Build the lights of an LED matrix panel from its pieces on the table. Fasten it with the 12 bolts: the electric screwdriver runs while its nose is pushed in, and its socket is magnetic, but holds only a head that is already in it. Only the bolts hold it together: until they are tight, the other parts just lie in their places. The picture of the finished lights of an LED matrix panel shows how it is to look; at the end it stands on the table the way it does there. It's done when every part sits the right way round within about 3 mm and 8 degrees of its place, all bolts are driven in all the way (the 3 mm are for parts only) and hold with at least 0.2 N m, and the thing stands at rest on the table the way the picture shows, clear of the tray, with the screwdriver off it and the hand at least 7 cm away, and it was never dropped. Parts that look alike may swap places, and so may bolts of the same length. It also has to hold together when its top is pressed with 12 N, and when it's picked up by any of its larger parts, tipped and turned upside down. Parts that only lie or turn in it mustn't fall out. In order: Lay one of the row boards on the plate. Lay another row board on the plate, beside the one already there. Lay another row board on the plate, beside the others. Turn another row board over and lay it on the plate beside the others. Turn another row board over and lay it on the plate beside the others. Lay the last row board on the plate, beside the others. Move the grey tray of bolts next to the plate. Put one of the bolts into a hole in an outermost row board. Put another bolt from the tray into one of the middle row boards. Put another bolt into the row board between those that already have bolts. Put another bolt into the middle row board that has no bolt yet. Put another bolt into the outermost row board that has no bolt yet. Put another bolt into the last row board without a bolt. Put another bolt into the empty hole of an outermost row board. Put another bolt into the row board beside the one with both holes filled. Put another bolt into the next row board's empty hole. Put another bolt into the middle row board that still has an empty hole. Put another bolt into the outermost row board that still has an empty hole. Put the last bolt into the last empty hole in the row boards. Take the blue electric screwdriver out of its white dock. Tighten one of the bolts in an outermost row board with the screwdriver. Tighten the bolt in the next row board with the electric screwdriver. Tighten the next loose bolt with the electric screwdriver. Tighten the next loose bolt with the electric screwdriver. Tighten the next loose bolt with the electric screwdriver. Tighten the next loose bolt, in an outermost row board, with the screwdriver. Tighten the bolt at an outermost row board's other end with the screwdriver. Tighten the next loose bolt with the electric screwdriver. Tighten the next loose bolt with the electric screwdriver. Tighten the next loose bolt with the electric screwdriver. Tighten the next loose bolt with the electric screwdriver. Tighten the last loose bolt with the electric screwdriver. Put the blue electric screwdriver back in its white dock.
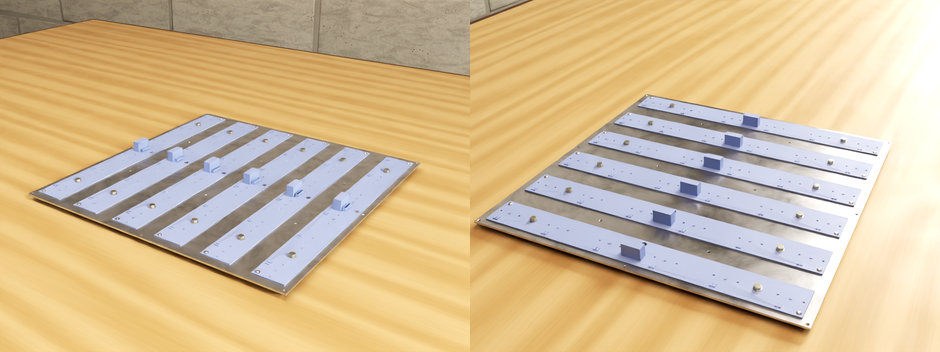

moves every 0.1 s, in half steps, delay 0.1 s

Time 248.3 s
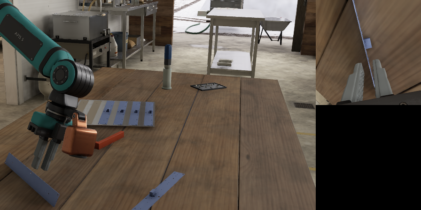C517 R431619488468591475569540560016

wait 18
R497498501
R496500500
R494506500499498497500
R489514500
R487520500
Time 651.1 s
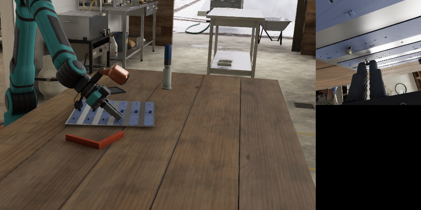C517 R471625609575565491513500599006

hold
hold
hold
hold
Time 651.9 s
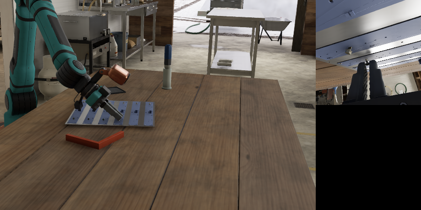C517 R471625609575565491513500599006

hold
hold
hold
hold
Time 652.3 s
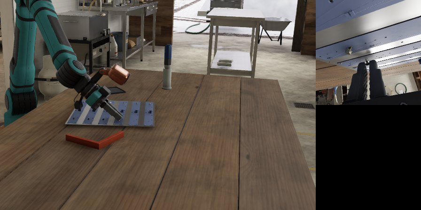C517 R471625609575565491513500599006

hold
hold
hold
hold
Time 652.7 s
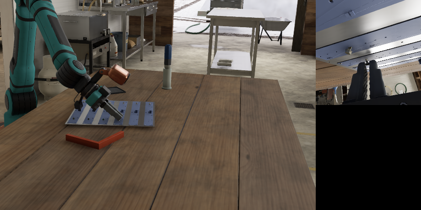C517 R471625609575565491513500599006

hold
hold
hold
hold
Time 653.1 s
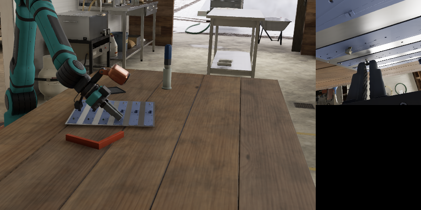C517 R471625609575565491513500599006

hold
hold
hold
hold
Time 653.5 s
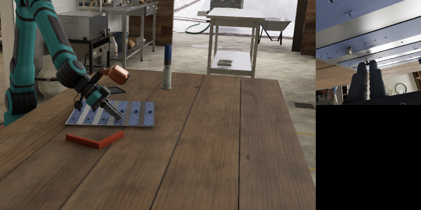C517 R471625609575565491513500599006

hold
hold
hold
hold
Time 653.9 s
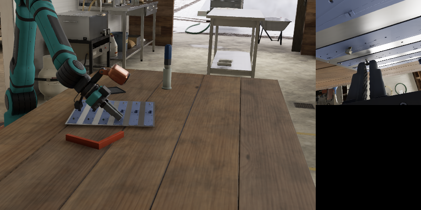C517 R471625609575565491513500599006

R501500503500500500509
hold
R501498503500500500514
R501496503500498500505
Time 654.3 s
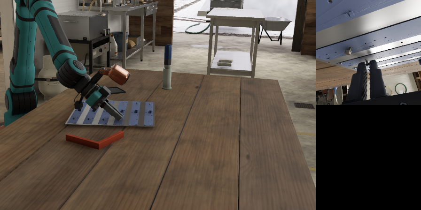C517 R471625609575565491513500599007

R500492500
R497478501
R495458502
R495448507500498500500
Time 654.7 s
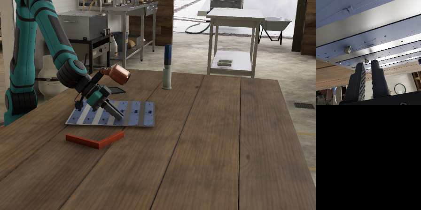C517 R472625609575565491512500599012

R495448513500494500500
R493464525500486504500
R489480541501474509500
R486494555500466513500
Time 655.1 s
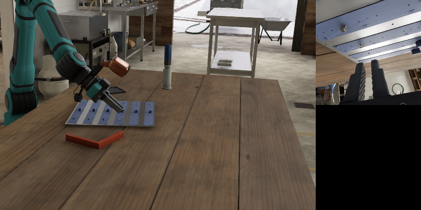C517 R471618610575565493510500599012

R483498562500460513500
R482500566499456515500
R479500569499454515500
R480502571498452516500
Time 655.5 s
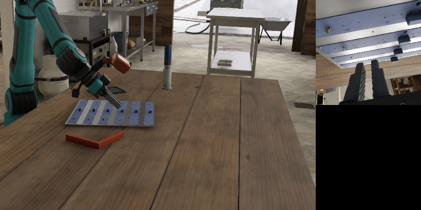C517 R469617619570571508489500599012

R480502571496454516500
R480500571496454516500
R481500570494454515500
R479498569494452515500
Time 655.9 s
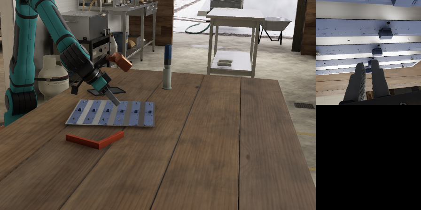C517 R466618629561576522467500594012

R479498569493452514500
R476498570493454512500
R476500570491454512500
R477500568491454512500
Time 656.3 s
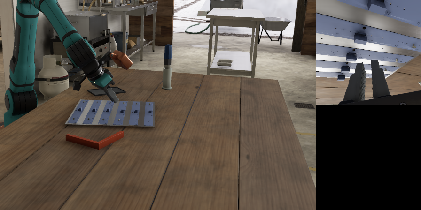C517 R463618640548581533443500582012

R477502566489454511500
R478502564489454511500
R479502563488454510500
R480502561488454510500
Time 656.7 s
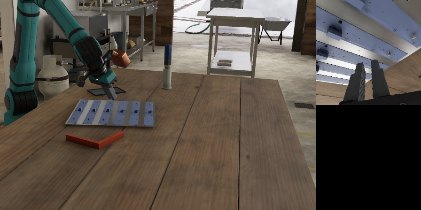C517 R459619652532586539422500563012

R480500561488454508500
R480500559486454508500
R480500559486454508500
R481500561485454505500
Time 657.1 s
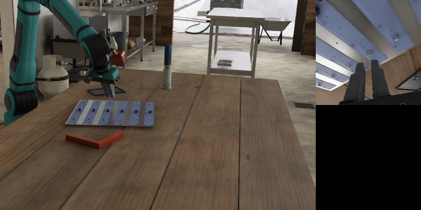C517 R456619662517591539409500541012

R481498563485454505500
R483496562486454503500
R482496560486454503500
R482496560485454501500
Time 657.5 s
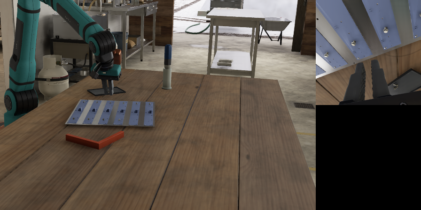C517 R453620671505594534401500516012

R483498558485454501500
R482496560485454499500
R483498558485456499500
R482498560484456498500
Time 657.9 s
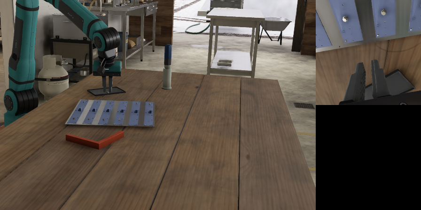C517 R450620681497597526401500490012

R482500560484454496500
R482498560485454494500
R482496560487454495500
R480496559488456493500
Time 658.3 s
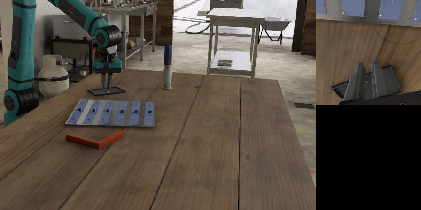C517 R448620690494598516406500465012

R483496558486454493500
R485498558486454491500
R487498559486454491503
R487500557488458491500
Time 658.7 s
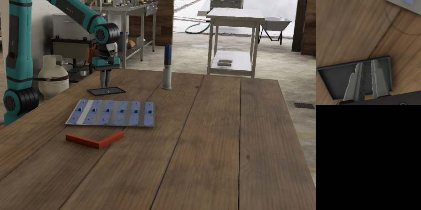C517 R445620699495600507418500442012

R487506553490462492496
R491514541494472493500
R494526528498482495500
R497526514499490497500
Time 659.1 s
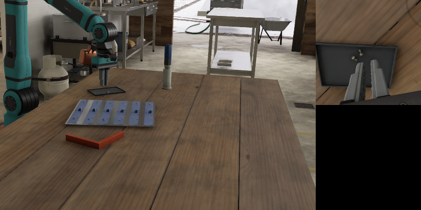C517 R443621708499600500433499426010

R498524506
R499514504
hold
hold
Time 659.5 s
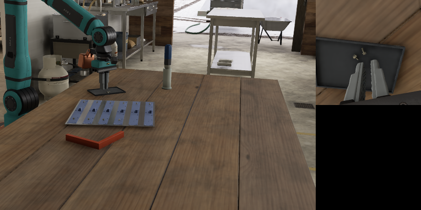C517 R443625709499600500436500423010

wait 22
R497500501
R497504501
R497506503501502498500
R497508503
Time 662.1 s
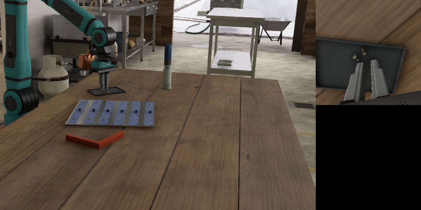C517 R443626709500600500436500423010

R496510505
R497510503
R499508504
R502504501
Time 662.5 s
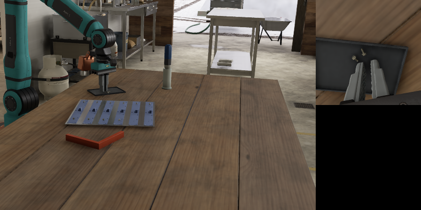C517 R442628710500600500436500423010

R504500500
R508498496
R511498493
R514498492
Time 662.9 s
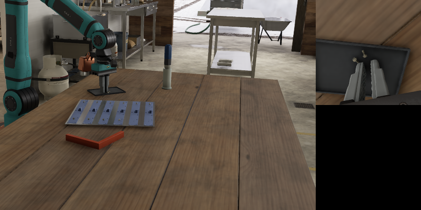C517 R443629710500600500436500423010

R514498492
R511500493
hold
R503502497
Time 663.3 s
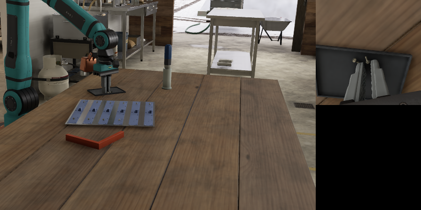C517 R445629708500600500436500423010

hold
R500502500498500499490
hold
hold
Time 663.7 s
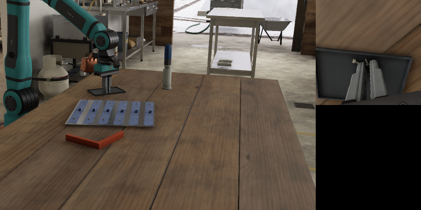C517 R446629708500600500436500423006

hold
hold
hold
hold
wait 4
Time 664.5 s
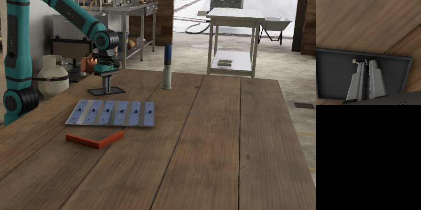C517 R446629708500600499436500423006

hold
hold
hold
hold
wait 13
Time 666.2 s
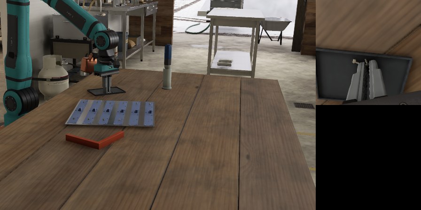C517 R446629708500600499436500423006

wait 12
R497496501
R496486500
R496466500
R496438500
R500432496502502501500
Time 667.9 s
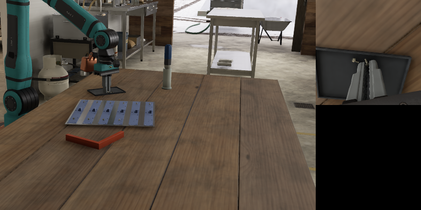C517 R446627708500600500436500423006

R506444485505508504500
R517466466508516507500
R527482444510526512500
R536492426514532514500
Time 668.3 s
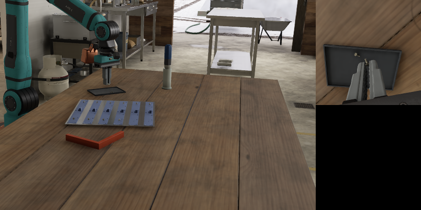C517 R446619706500600501434500425006

R538496414516536514500
R538498410518538515500
R537498407519540513500
R539498408519540511500
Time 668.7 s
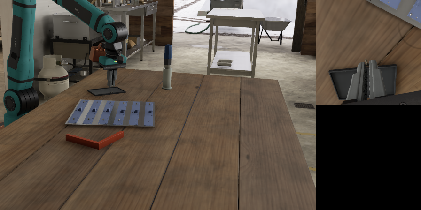C517 R453618693492599511420500440006

R540498408519542511500
R543498407522540510500
R545498408522540510500
R546498410523540506500
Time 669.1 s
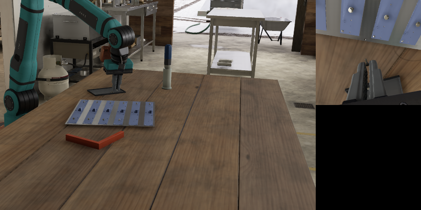C517 R460617678489596525408500460006

R544498410521542506500
R545500412522542504500
R545500412523540502500
R547500413523540500500
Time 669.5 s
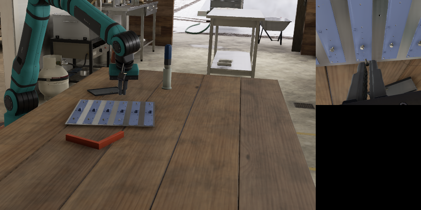C517 R468617663492592539402499482006

R545496414523540500500
R545494412524540498500
R548494411525540496500
R553494409525542496500
